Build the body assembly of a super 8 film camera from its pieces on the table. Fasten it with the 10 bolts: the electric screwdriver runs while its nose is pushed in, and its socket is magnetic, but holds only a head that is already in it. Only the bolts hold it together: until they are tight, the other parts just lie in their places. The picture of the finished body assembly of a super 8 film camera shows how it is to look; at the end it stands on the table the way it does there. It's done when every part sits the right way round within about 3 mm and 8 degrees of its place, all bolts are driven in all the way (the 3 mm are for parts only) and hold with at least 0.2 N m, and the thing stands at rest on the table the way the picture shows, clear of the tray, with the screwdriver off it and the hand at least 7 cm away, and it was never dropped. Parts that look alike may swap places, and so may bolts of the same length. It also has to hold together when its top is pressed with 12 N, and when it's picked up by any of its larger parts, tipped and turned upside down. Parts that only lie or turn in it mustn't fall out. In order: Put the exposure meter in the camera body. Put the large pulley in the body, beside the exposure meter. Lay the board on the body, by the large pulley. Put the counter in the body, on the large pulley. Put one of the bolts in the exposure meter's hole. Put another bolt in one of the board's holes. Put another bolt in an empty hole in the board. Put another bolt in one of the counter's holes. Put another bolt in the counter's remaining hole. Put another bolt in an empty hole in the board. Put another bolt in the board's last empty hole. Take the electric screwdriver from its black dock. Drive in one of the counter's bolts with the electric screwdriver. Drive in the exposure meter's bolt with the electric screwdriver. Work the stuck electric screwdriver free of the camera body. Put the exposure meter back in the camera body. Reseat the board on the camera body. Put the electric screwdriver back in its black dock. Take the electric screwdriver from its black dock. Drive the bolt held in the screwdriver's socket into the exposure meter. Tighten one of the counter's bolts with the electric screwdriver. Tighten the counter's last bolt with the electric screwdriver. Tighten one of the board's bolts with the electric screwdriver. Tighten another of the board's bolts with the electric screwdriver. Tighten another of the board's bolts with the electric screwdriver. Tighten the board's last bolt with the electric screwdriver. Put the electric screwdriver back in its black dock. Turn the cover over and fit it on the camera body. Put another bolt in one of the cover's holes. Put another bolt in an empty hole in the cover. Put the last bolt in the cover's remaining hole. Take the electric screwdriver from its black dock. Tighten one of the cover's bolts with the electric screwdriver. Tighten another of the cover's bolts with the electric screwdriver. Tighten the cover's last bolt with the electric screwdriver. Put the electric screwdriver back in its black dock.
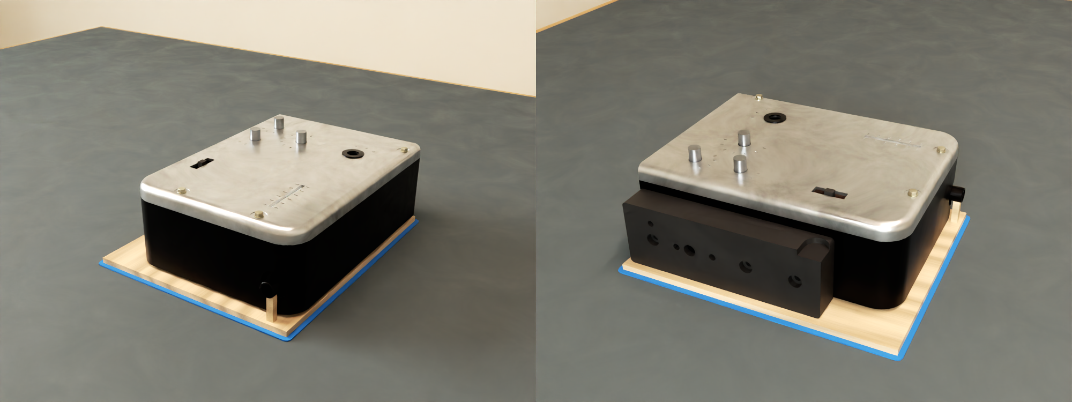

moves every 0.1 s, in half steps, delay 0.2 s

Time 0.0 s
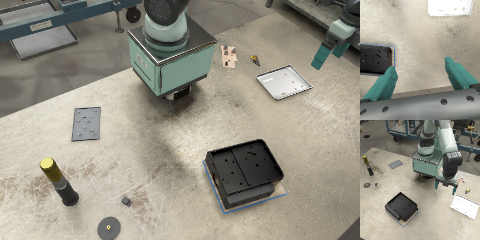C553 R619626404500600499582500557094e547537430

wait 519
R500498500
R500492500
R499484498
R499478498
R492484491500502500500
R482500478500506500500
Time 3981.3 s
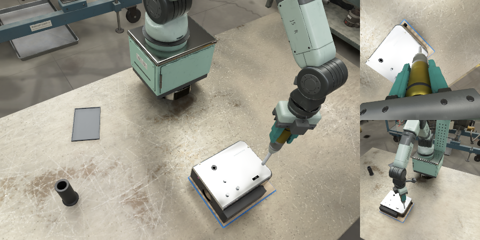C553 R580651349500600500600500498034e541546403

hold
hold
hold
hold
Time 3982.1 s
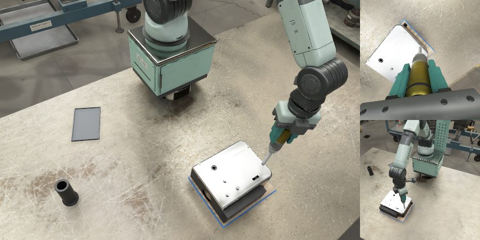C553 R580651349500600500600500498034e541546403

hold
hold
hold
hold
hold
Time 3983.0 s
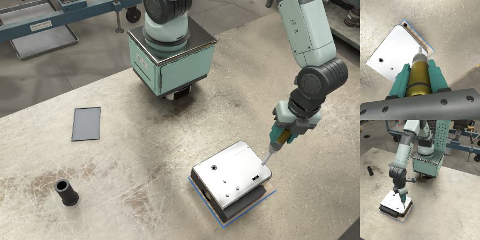C553 R580651349500600500600500498034e541546403

R500496500
R500494500
R500492500
R500490500
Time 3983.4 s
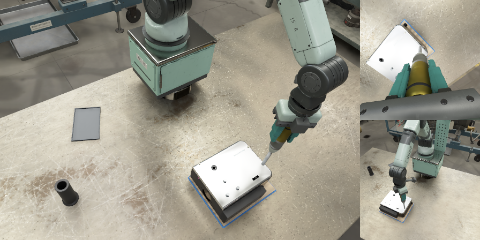C553 R580650349500600500600500498034e541545404

R500490500
R500492500
R500494500
hold
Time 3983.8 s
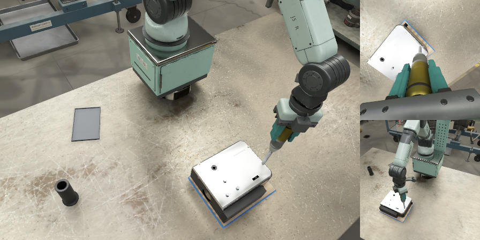C553 R580649349500600500600500498034e540545404

hold
hold
hold
hold
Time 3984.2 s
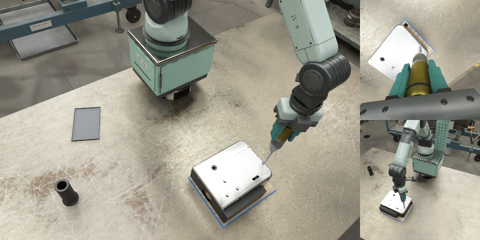C553 R580648349500600500600500498034e540545404

hold
hold
hold
hold
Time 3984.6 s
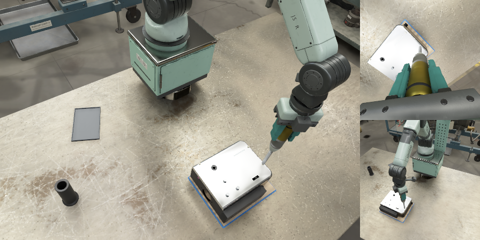C553 R580648349500600500600500498034e540545404

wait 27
R500496500
R500492500
R499488503
R495486508
R484488519
R469492538
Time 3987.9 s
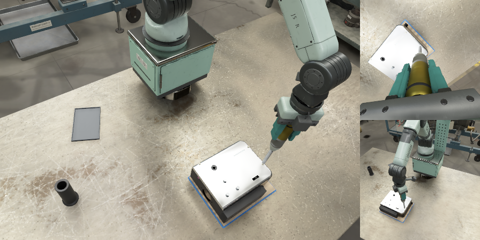C553 R580647349500600500600500498034e540544405

R461496548
R463496547
R472498534
R484498519
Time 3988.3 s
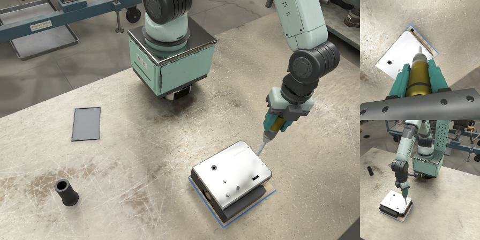C553 R574646356500600500600500498034e536539410

R494500506
hold
hold
R500498500
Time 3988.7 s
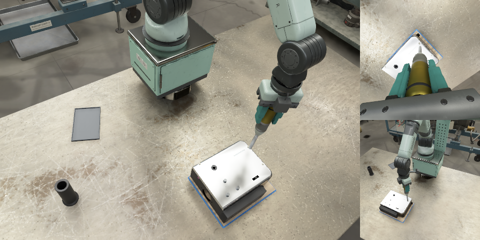C553 R570646361500600500600500498034e533536413

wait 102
R500492500
R500482500
R500464500
R501452497503500501500
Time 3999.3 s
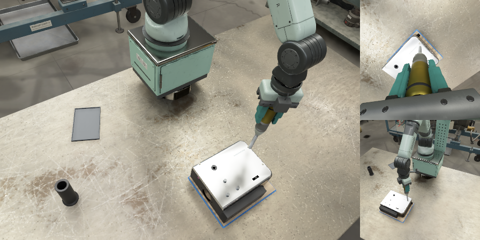C553 R570645361500600500600500498034e533536413

R503454489510500501500
R503468482520500502500
R504484476527500502500
R503498475527500502500
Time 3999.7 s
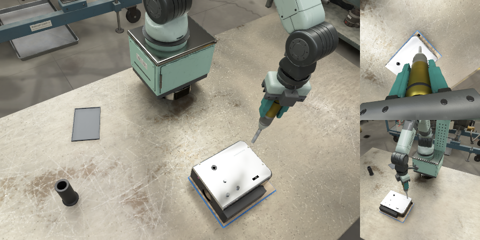C553 R570637360499600506600501498034e531534414

R501512483519500500500
R500522493
R500534500
R500542500
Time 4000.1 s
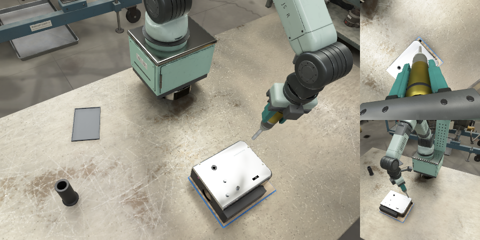C553 R571637356499598522600502498034e533541404

R500542500
R500534500
R500520500
R500508500
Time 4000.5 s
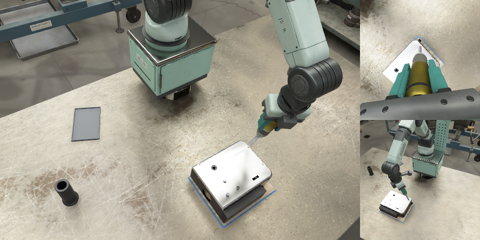C553 R571646356499598522600502498034e535544401

hold
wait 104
R499500498
R499502498502500499500
hold
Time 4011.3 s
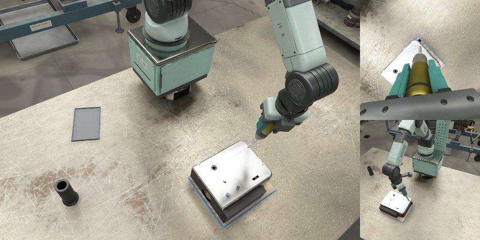C553 R571648356499598522600502498034e536545400

hold
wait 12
R500500500
R500504500
R500506500
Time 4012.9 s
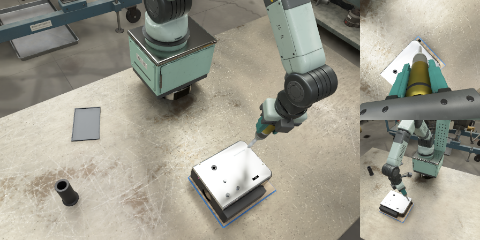C553 R571649355499597522600501498034e536545399

R500506500
R501508502
hold
R499506503
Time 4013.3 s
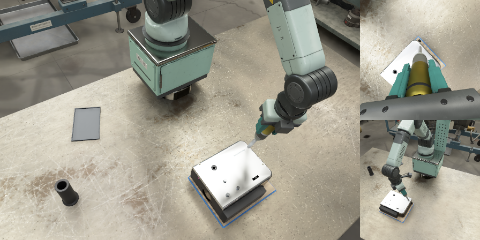C553 R571650355499597523600502498034e536546399

hold
R500504504494500499500
R501502509493500500500
R499500510490500499500
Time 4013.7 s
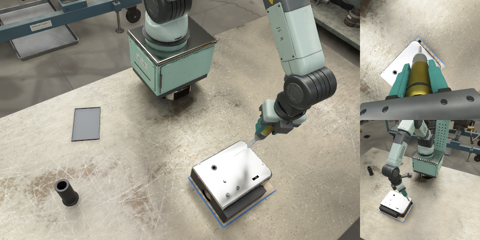C553 R571650356499597523600501498034e536546399

R499502510492500498500
R501502509493500500500
R501502509493500500500
R499500510492500498500
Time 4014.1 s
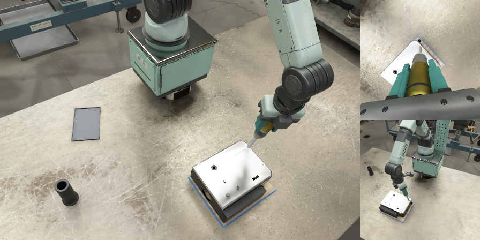C553 R570649358499598518600501498034e536543402

R499500510492500498500
R500502512491500501500
R500502512491500501500
R499500510493500500500
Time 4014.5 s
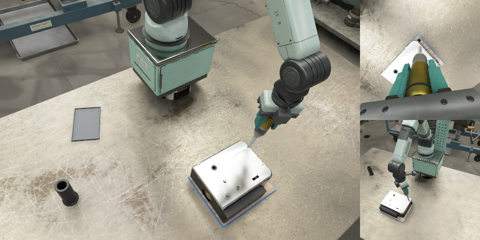C553 R570649360500599513600501498034e535541406

R499500510493500500500
R499502510493500500500
R499500510493500500500
R499500510493500500500
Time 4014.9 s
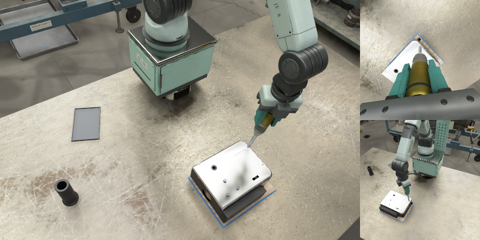C553 R570649362499600507600501498034e535538409

R499500510493500500500
R500502507494500499500
R501504502
R500506500
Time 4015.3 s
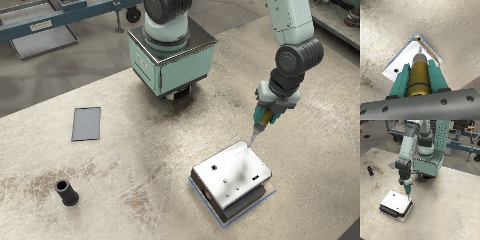C553 R570649364500600501600500498034e534536413

R500508500500500500500
R500508500
R500508500
hold
